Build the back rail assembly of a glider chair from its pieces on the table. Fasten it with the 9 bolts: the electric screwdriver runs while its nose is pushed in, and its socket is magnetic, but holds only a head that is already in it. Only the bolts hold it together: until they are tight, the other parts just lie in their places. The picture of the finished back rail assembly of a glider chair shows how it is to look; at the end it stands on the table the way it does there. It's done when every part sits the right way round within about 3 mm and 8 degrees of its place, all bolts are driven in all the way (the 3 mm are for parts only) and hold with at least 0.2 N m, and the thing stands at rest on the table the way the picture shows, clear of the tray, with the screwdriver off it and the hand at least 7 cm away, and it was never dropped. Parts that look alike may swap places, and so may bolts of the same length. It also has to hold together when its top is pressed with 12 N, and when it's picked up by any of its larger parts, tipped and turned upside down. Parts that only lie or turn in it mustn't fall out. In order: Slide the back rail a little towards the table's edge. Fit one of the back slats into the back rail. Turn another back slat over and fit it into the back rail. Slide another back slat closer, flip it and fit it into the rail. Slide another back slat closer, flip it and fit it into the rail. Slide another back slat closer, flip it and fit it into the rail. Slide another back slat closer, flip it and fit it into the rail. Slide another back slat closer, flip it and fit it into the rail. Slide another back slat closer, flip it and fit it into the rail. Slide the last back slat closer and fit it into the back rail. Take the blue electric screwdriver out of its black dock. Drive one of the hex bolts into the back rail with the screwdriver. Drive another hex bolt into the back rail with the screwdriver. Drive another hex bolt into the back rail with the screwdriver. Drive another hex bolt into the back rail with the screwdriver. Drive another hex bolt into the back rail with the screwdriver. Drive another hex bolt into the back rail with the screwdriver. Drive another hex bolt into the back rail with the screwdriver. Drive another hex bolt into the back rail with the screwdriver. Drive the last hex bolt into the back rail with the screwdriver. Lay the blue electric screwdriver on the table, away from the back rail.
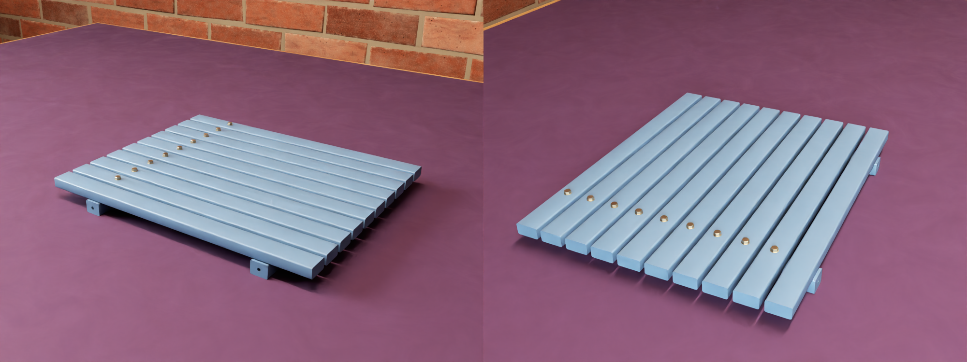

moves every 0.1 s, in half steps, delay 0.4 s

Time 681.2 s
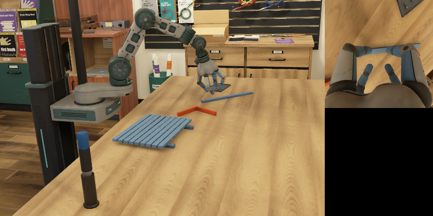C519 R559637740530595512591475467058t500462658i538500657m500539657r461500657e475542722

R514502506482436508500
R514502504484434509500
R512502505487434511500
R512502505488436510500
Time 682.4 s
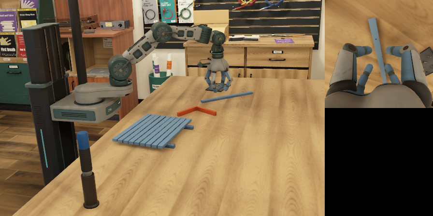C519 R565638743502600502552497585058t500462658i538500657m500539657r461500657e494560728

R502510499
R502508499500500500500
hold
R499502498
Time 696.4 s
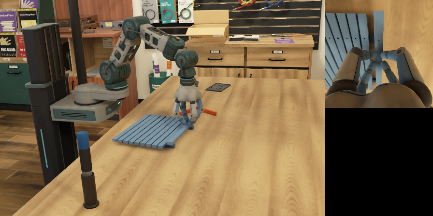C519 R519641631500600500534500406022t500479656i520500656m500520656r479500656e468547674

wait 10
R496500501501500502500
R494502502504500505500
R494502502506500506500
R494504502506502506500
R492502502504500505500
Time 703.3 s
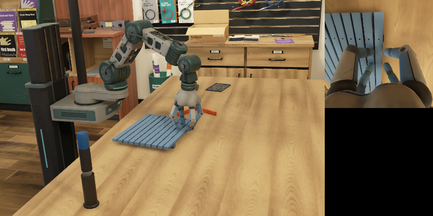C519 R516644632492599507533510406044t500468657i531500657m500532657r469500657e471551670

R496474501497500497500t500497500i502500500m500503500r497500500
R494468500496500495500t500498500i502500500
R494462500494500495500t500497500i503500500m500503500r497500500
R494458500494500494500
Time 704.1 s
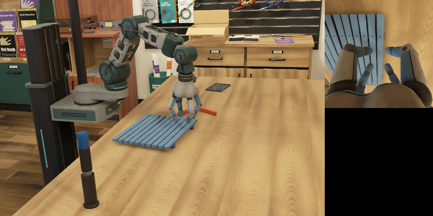C519 R515634632496600504534505406054t500463657i536500658m500536657r464500657e467546674

hold
R500500500
hold
hold
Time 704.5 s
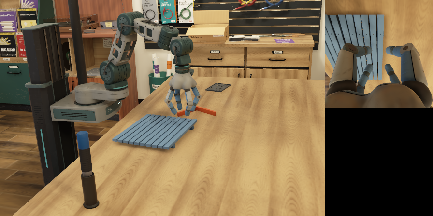C519 R513627632500600500534500406058t500462657i538500658m500538657r461500657e462542678

hold
hold
hold
hold
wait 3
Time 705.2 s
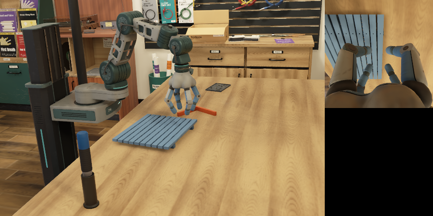C519 R513627632500600500534500406058t500462657i539500658m500538657r461500657e462542678

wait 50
Rt500499500i501500500m500501500r499500500
R503500510500502500500
R509500522501504497500t500497500i503500500m500503500r497500500
R517500541501508496500
R521500554500510494500t500497500i503500500m500503500r497500500
R528500569501512489500t500497500i503500500m500504500r496500500
R532500582503514489500t500497500i503500500
R534500590503516489500t500495500i505500500m500505500r495500500
R536502596502518487500t500497500m500503500r497500500
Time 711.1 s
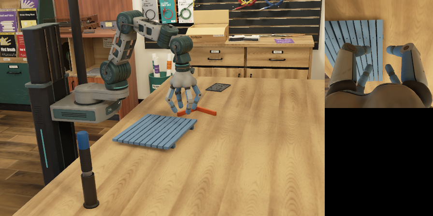C519 R515627636502600500531499405062t500459658i541500658m500541657r459500657e462541681

R537502597504518486500t500494500i506500500m500506500r494500500
R539502597504518486500t500497500i503500500m500503500r497500500
R541502596504516486500t500494500i506500500m500507500r493500500
R539502597505516488500t500497500i503500500m500503500r497500500
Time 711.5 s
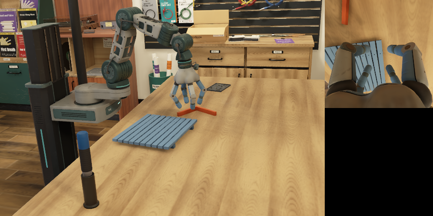C519 R522627653509600500521498402070t500455658i544500658m500545658r455500657e460538691

R539504597505518488500t500493500i507500500m500507500r493500500
R539506597504518486500t500497500i504500500m500503500r497500500
R539502597506516486500t500493500i508500500m500507500r493500500
R537500597507516487500t500497500i504500500m500504500r496500500
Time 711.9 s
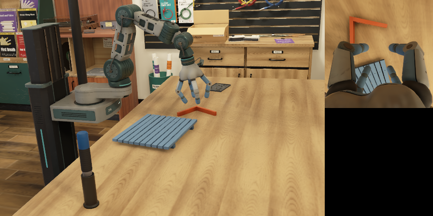C519 R530628673519598500507499400080t500450658i549500658m500549658r451500657e459536702

R537500597507516487500t500493500i508500500m500508500r492500500
R537500599507516487500t500497500i503500500m500504500r496500500
R539500599507516487500t500493500i507500500m500508500r492500500
R539502597506516486500t500497500i504500500m500504500r496500500
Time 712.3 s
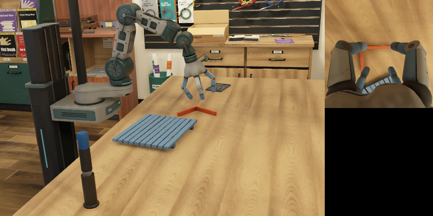C519 R539628694528596501494502400091t500445658i555500658m500555658r445500657e458535712

R539504597508516485500t500493500i508500500m500507500r493500500
R537502599508514487500t500497500i504500500m500504500r496500500
R539502599508514487500t500493500i507500500m500507500r493500500
R539504599508516487500t500496500i504500500m500504500r496500500
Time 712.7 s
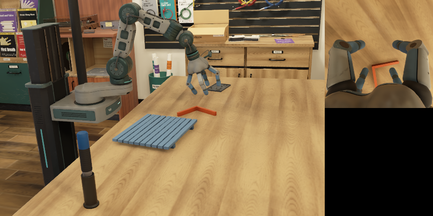C519 R547628714536593501483508402104t500439658i561500658m500561658r439500657e459536722

R539502597508516487500t500493500i507500500m500507500r493500500
R541502596508514487500t500496500i504500500m500504500r496500500
R540502594510514486500t500493500i507500500m500507500r493500500
R538502595510514486500t500496500
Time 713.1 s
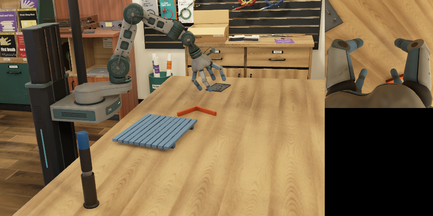C519 R556629735545589502473516405116t500433658i567500658m500567658r433500658e462537732

R537502597510514486500t500494500i507500500m500507500r493500500
R539502597510514484500
R539502597510514486500t500494500i507500500m500507500r493500500
R536502596510514486500
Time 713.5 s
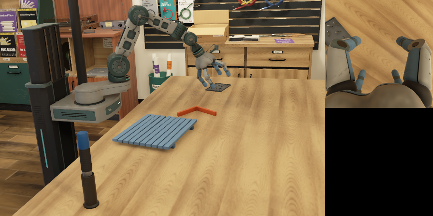C519 R565629755553585502464525410129t500426658i573500658m500573658r427500658e467540742

R534502590511512488500t500494500i506500500m500506500r494500500
R532502582511510488500m500504500r496500500
R529502566509508489500t500496500i504500500m500504500r496500500
R521502554506506492500
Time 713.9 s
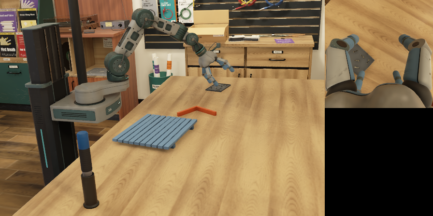C519 R573630776561579502457535417142t500419658i580500658m500580658r420500658e472546755

R516502539505506494500
R514502531505504494500t500499500i501500500m500501500r499500500
R510502524503502495500
R507500517501502497500
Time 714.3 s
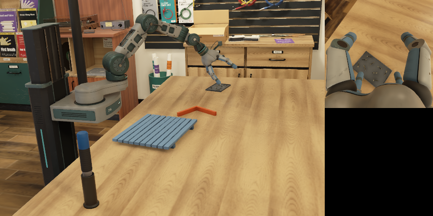C519 R580630793567574503454545423154t500413658i587500658m500587658r413500658e476554765

R505500509501502497500
R504498505
R501500502
hold
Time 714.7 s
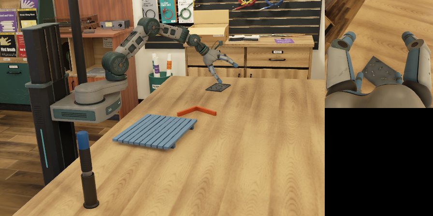C519 R583631801570572503453549426158t500411658i589500658m500588658r411500658e477558770

R500500500
hold
hold
hold
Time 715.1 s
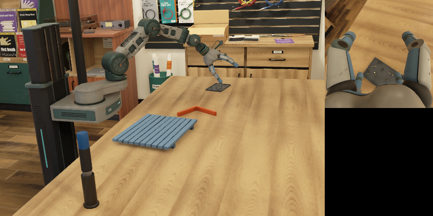C519 R584630802571571502453550427158t500411658i589500658m500589658r411500657e478560771

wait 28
R504502499
R515506500
R525512499
R533516498
R533518498
R529518499502502499500
R521516502
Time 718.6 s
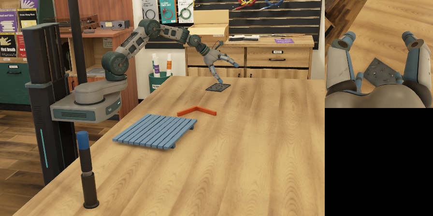C519 R585631802570571502453549427158t500411658i589500658m500589658r411500657e479561772

R513514500
R506512498
R502514499
R502516499
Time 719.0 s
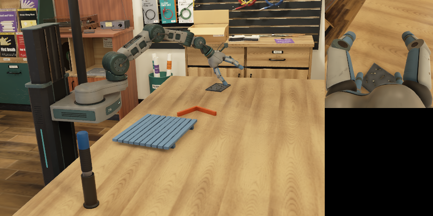C519 R592635802570571502452549428158t500411658i589500658m500589658r411500657e484568772

R500516500
R500512500
R496510499
R494510500
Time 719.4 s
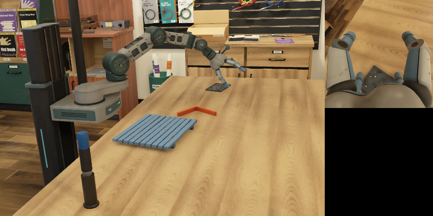C519 R593638802570571502452550428158t500411658i589500658m500589658r411500657e485571772

R491510499
R489510497m500502499
R487510498
R484510497m500505498r498500499
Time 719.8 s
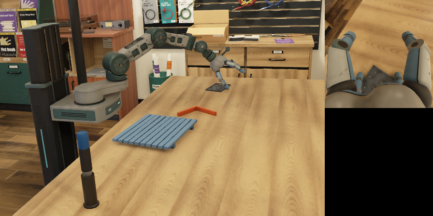C519 R593640802571571502452550428158t500411658i589500658m500588658r411500658e486572772

R484508495499500503500m500506498r497500499
R481508491499500504500m500508498r496500499
R477510486500500506500m500508498r495500499
R464512480499500509500m500508498
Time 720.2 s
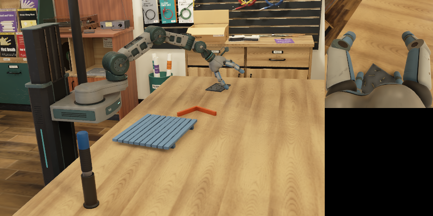C519 R592640801571570502452550428155t500411658i589500658m500585659r413500658e485570772

R452516475496500514500m500509497r495500499
R441522466495498518500m500510496r496500499
R438522463495498518500m500511496r496500498
R432522458494498521500m500512495
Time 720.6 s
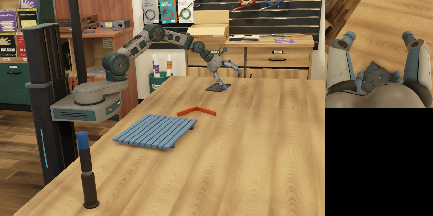C519 R589639800571571503452551428155t500411658i589500658m500585659r413500658e483566771

R430522457494498521500m500513495
R429522455494498521500m500513495
R429522455496498520500m500512495
R431522459496498520500r498500499
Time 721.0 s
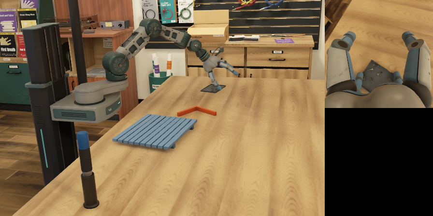C519 R580640795565576503448548429154t500411658i589500658m500585659r411500658e479558768

R435522460495498518500
R441520464495498518500m500510496
R446520467495498516500r499500500
R453518471493498513500
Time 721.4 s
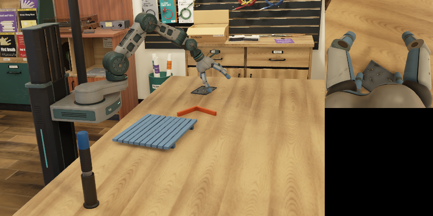C519 R568641788556583503444541428158t500411658i589500658m500588658r410500657e474551762

R461516475495498510500m500507497
R468516479494498508500m500506498r499500500
R474514483494498508500m500504499
R477514486m500503499r500500501
